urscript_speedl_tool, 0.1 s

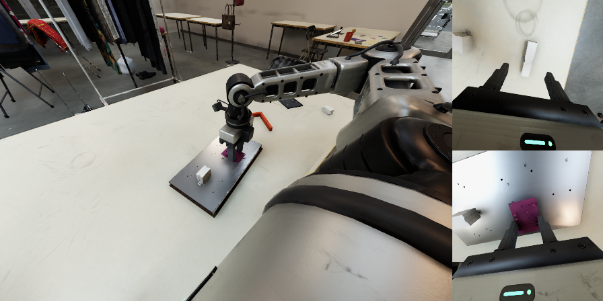R 32 363 340, 0 100 0, 56 0 83, 41. L -573 329 -106, 0 100 0, -89 0 -45, 75. Base. Head -43 46. Camera 424, 0 72 69, 100 0 0

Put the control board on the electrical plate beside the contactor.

speedl(in_tool([0.000, 0.000, 0.000, 0.00, 0.00, 0.00]), a=5) # right
rq_move(182) # right
speedl(in_tool([0.000, 0.000, 0.000, 0.00, 0.00, 0.00]), a=5) # left
rq_move(81) # left
set_base([0.000, 0.000, 0.00])
set_head([0.00, 0.00])
